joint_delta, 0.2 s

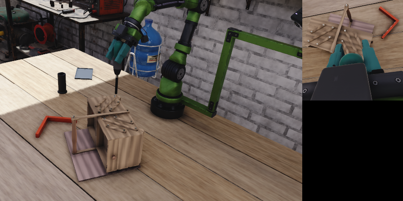R joints 3 -25 -9 120 -9 55 -30, 334 -55 334, 61 1 -79, 1 -100 0, 37. Camera 1016 626 708, -71 -51 -49, -63 77 12

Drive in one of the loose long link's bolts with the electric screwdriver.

R500501499498499502499490
